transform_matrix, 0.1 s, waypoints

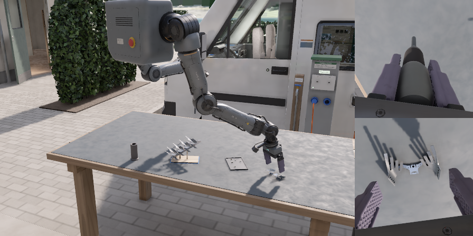R 452 -478 60, 24 -9 -97, 33 94 0, 94. L 599 241 290, -1 0 -100, -100 1 1, 37. Base. Camera -932 -1284 820, 63 71 -31, 74 -67 -1
right matrix: -0.912 0.334 0.240 0.452 0.322 0.943 -0.090 -0.478 -0.256 -0.004 -0.967 0.060; gripper: 0.094
left matrix: -0.012 -1.000 -0.007 0.599 -1.000 0.012 0.002 0.241 -0.002 0.007 -1.000 0.290; gripper: 0.037
base: 0.000 0.000 0.000

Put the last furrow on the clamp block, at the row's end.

right matrix: -0.900 0.359 0.246 0.457 0.347 0.933 -0.094 -0.482 -0.263 0.000 -0.965 0.052
left matrix: -0.026 -1.000 -0.006 0.599 -1.000 0.026 0.002 0.241 -0.002 0.006 -1.000 0.291; gripper: 0.000
